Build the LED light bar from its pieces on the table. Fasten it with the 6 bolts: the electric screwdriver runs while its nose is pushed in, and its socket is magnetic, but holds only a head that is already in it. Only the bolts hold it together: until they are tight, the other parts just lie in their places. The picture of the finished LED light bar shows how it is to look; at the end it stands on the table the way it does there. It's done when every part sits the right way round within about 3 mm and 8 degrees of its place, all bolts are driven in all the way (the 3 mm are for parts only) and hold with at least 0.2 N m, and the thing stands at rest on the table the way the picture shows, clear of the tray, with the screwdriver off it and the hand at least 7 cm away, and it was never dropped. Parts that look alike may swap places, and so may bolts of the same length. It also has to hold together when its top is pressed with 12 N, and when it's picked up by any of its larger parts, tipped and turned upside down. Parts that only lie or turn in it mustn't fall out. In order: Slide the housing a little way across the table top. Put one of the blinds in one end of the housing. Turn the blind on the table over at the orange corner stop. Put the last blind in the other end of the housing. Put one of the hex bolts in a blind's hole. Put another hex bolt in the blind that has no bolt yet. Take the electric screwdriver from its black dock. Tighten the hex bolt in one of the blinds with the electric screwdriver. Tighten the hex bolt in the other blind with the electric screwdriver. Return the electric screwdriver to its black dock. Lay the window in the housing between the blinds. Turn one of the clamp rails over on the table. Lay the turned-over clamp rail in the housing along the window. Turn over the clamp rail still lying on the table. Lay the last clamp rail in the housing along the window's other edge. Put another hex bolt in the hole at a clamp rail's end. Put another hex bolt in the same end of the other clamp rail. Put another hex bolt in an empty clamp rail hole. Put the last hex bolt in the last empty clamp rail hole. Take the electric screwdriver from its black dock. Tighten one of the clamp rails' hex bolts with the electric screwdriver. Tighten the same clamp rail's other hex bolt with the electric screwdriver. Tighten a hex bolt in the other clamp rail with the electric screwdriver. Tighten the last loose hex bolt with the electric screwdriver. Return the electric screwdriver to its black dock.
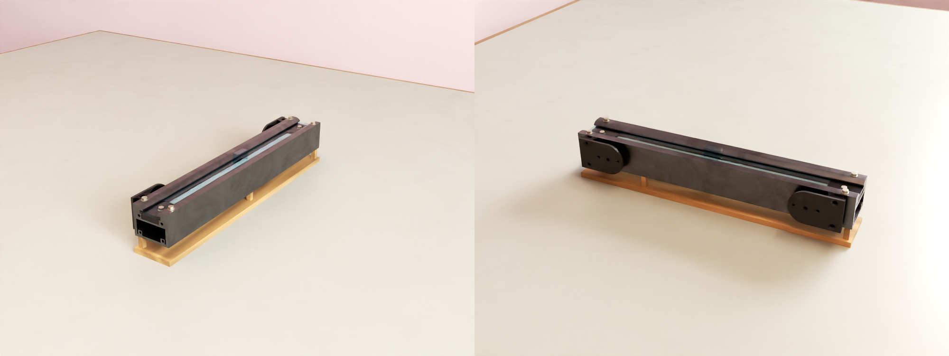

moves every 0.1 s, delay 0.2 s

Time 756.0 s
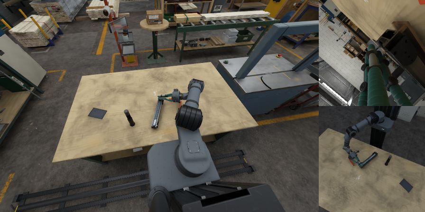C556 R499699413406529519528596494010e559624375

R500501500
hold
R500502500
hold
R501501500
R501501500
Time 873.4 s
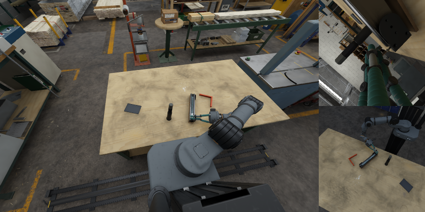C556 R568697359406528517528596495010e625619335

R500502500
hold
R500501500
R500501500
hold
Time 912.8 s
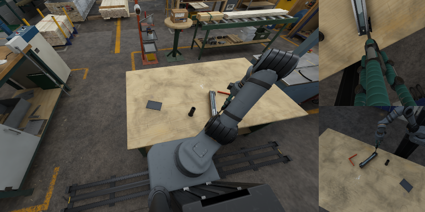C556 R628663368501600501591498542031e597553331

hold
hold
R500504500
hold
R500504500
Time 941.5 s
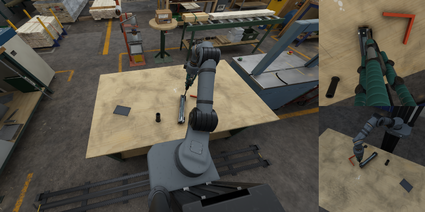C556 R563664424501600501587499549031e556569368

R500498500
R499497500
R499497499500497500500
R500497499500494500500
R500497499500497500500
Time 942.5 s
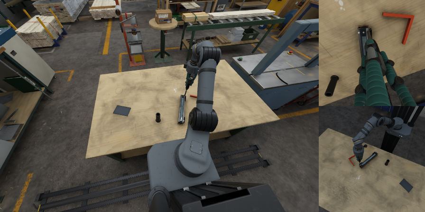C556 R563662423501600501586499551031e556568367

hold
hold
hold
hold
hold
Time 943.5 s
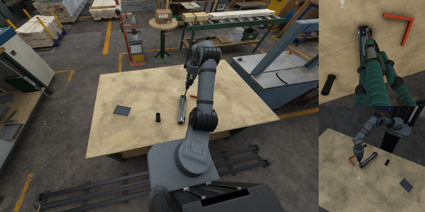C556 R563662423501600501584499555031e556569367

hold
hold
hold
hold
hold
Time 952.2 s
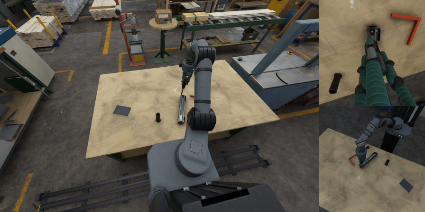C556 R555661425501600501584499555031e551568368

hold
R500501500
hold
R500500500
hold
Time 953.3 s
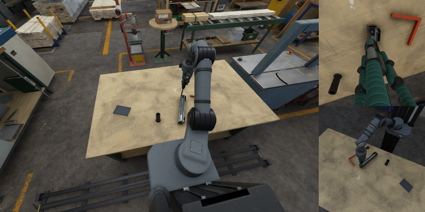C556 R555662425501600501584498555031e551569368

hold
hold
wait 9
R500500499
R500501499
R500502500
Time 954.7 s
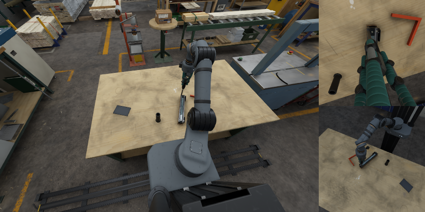C556 R555662425501600501584499555031e551569368

R500503500
R500504500
R500504500
R500504500
hold
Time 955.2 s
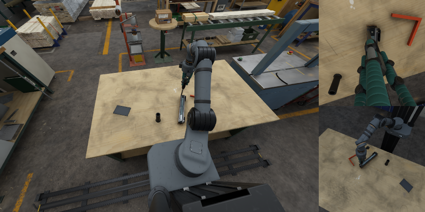C556 R555662425501600501584498555031e551569368

R500504500
hold
R500504500
R500505500
hold
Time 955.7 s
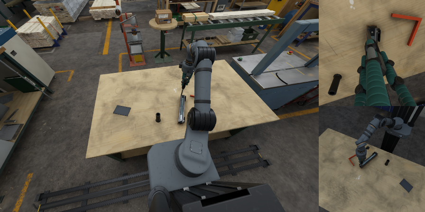C556 R555662425501600501584498555031e551569369

hold
hold
hold
hold
hold
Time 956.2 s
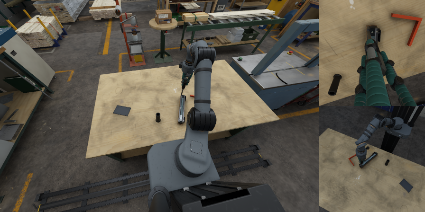C556 R555663425501600501584498555031e551569369

hold
R500504500
hold
hold
hold
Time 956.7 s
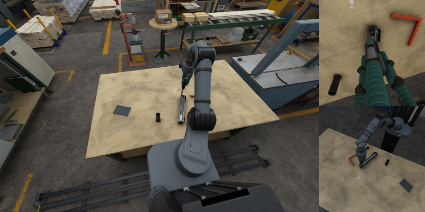C556 R555663425501600501584498555031e551569369

R500504500
hold
hold
R500505499
hold
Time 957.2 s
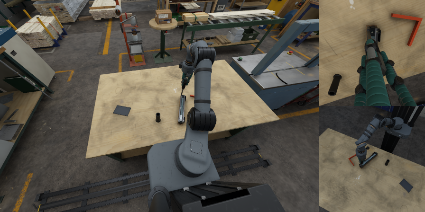C556 R555663425501600501584498555031e551569369

hold
hold
hold
R500505500
hold
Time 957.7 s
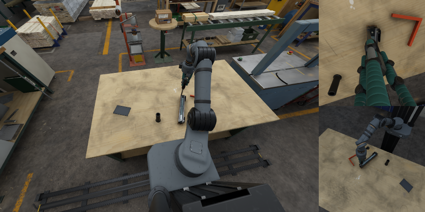C556 R555663425501600501584498555031e551569369

hold
hold
hold
hold
hold
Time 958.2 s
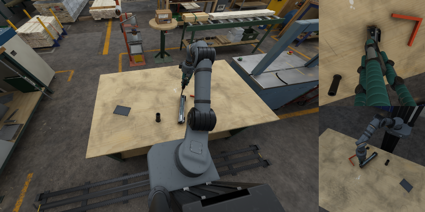C556 R555663425501600501584498555031e551569369

hold
R499505500
hold
R500504500
hold
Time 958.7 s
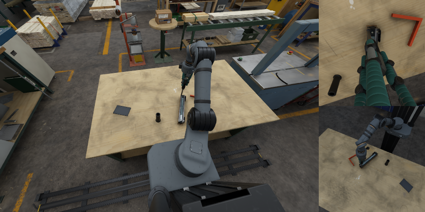C556 R554664425501600501584498555031e551569369

hold
R500505500
hold
hold
hold
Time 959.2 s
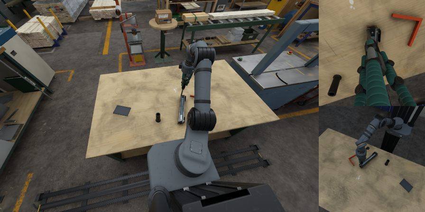C556 R555664425501600501584498555031e551569369

hold
R500505500
hold
hold
hold
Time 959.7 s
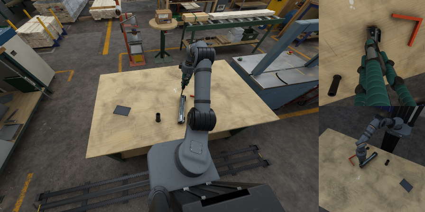C556 R555664425501600501584498555031e551570369

hold
hold
hold
hold
hold
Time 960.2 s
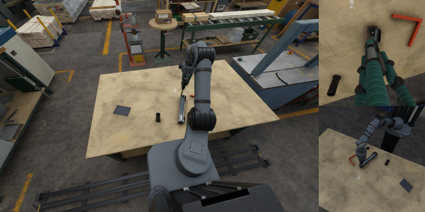C556 R554664425502600501583498556031e551570369

hold
hold
hold
hold
hold
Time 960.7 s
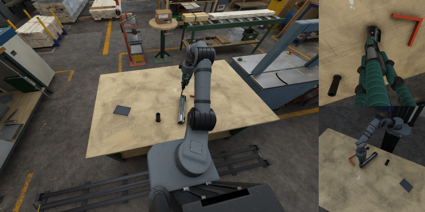C556 R555664425501600501584498555031e551570369

hold
hold
hold
hold
R500503500
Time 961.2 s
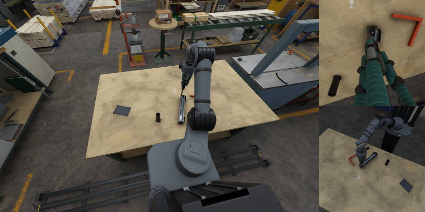C556 R555664425501600501584498555031e551570369

R500501499
R500499499
R500498500
R500498500
hold
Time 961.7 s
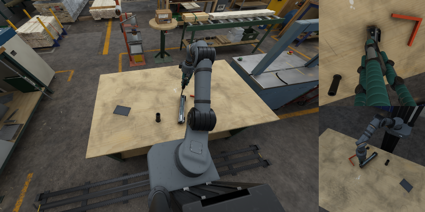C556 R554663425501600501584498555031e551569368

R500497499500496500500
R500497499500494500500
R501497500500499501500
R501497500500504500500
R500498500500501500500
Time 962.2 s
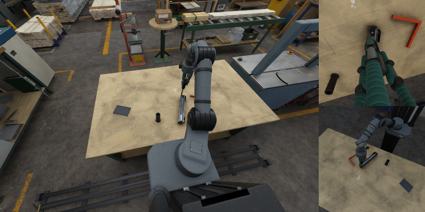C556 R555663425501600501581498559031e551569368

R499499500500495500500
R499499499500495500500
hold
hold
hold
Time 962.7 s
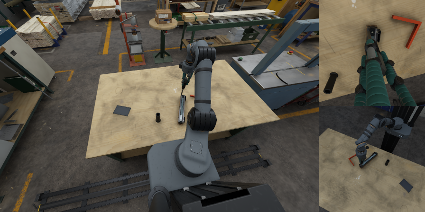C556 R555662425501600501580499560031e551569368

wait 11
R501495499
R503488496
R510485485
R519487470
R525489460
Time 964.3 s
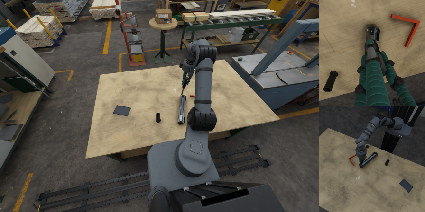C556 R556659423501600501580498560031e551567367

R526490457
R526491456
R525492455
R526491455
R527490455
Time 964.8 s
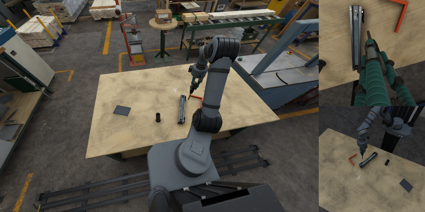C556 R569654402501600502580498560031e560552351

R527490456
R527490457
R526491458
R525491460
R520493467
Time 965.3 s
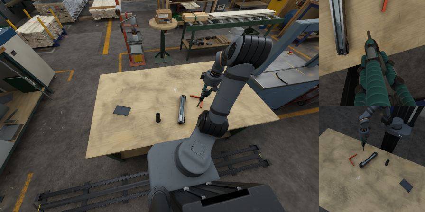C556 R584649378501600502580498560031e568543331

R513495477
R506497488
R502499496
hold
hold
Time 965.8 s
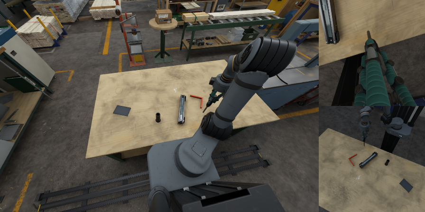C556 R591647365501600502580498560031e571539319

hold
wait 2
B500507500
B500519500
B500533500
B499546500
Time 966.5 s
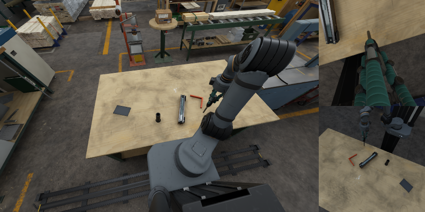C556 R591647365501600501580499560031e570540319

B499554500
B500558500
R500499500 B499559500
B499556500
B500548500
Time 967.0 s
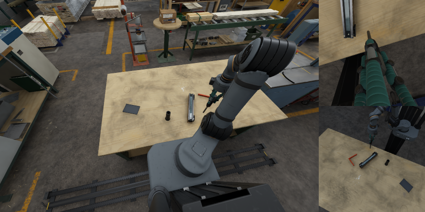C556 R592647365501600501580498560031e571539320

B500537500
B499524500
B499511500
hold
hold
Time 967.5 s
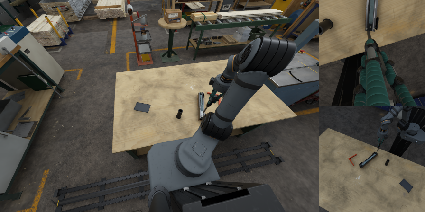C556 R592647365501600501580498560031e572539319

hold
hold
hold
hold
hold
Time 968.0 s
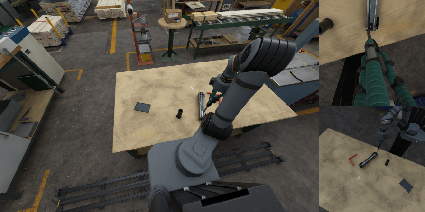C556 R591647365501600501580499560031e571539319

hold
hold
hold
hold
hold
R500500500
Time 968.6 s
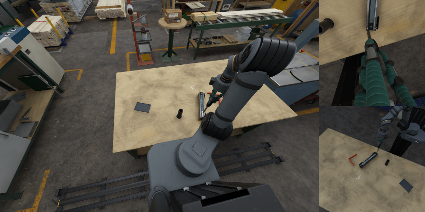C556 R592647365501600501580499560031e571539319

R499506499
R499513499
R500518499
R501519499
R500517500
R500514499
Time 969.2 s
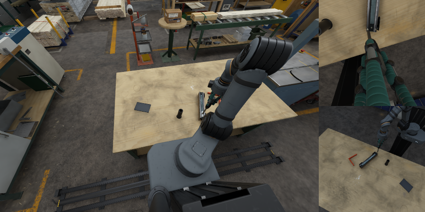C556 R591654365501600501580499560031e572540322

R500508499
hold
R499499499
hold
hold
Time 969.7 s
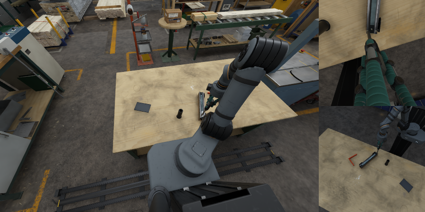C556 R592659364501600501580498560031e574542326

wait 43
R500500500
hold
R499501500
R498501500
hold
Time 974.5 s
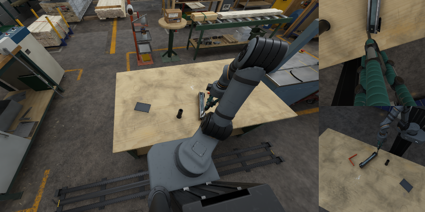C556 R591659364501600501580499560031e574542326

R500500500
R500501500
R500501499
R499501500
R500501500
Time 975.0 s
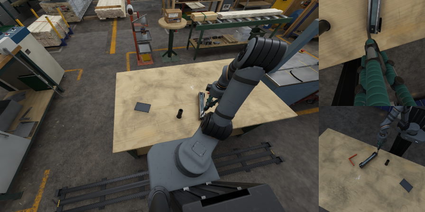C556 R591660364501600501580498560031e574543327

hold
R500500499
R500500499
R500500500
R499501500
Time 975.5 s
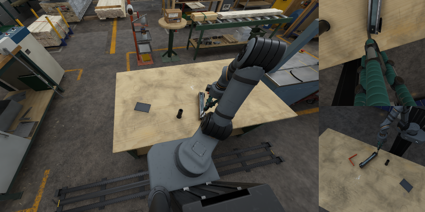C556 R591661364501600501580499560031e574543327

hold
R500499500
hold
hold
hold
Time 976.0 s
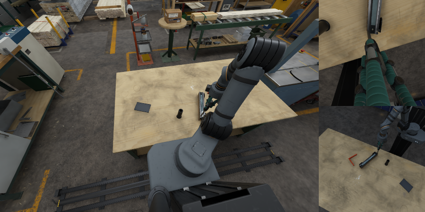C556 R591661364501600501580498560031e574543328

hold
hold
hold
hold
hold
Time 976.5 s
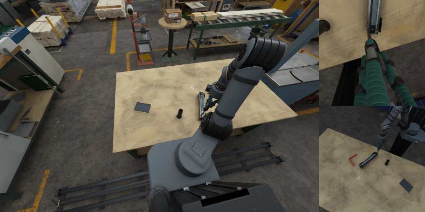C556 R591661364501600501580499560031e574543328

hold
hold
hold
hold
hold
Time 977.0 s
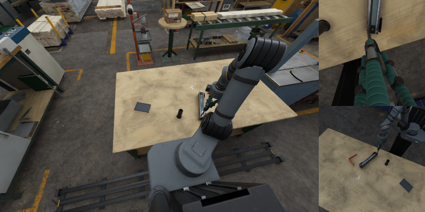C556 R591661364501600501580498560031e574543328

hold
R500500500
R500501500
R500503500
hold
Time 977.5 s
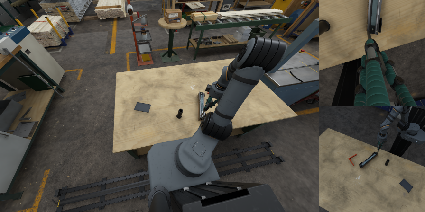C556 R591661364501600501580498560031e574543328

R500503500
R500504500
hold
hold
R500503499
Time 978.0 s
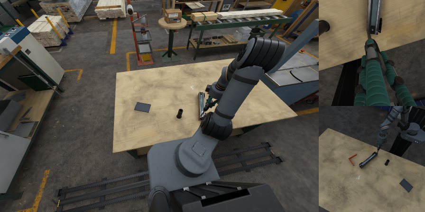C556 R591662365501600502580498560031e575543328

hold
R500504500
hold
hold
hold
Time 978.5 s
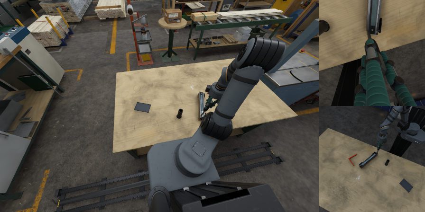C556 R591662365501600502580498560031e575543329

hold
R500503500
hold
R500503500
R499504500
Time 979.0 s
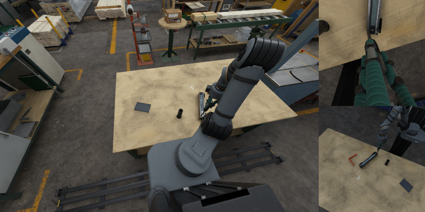C556 R591663365501600502580498560031e575543329

hold
R500504500
hold
hold
hold
